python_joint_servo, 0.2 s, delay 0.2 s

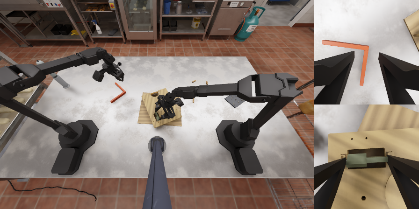R joints 68 18 103 29 43 -64, 177 -9 816, -19 42 -89, 92 38 -1, 56. L joints 33 4 101 2 66 -7, 393 242 903, 11 -11 -99, -64 -77 1, 33. Head 0 60. Camera -93 0 1412, 50 0 -87, 0 -100 0
right.servo_j([1.180, 0.318, 1.804, 0.510, 0.746, -1.114])
right.gripper.move(0.056)
left.servo_j([0.584, 0.077, 1.759, 0.035, 1.151, -0.125])
left.gripper.move(0.033)
head.move(0.001, 1.046)

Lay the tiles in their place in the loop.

right.servo_j([1.179, 0.317, 1.822, 0.532, 0.720, -1.138])
right.gripper.move(0.046)
